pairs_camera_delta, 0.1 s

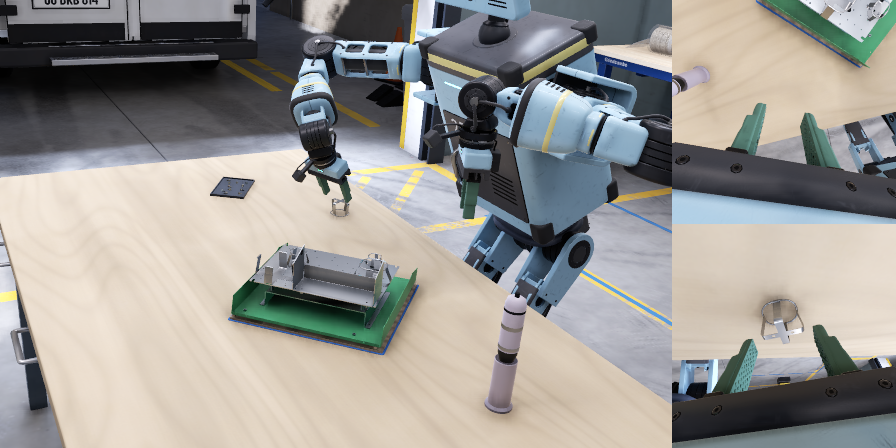R 2 -82 2053, 25 67 70, -77 -30 56, 64. L 245 -31 1429, -6 92 38, 6 -38 92, 41. Base. Camera 1546, 6 -92 -39

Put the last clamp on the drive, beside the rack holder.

R: position x=+2 y=+4 z=+4 rotation rx=+0.0 ry=+0.1 rz=-0.2 | L: position x=+0 y=+0 z=+0
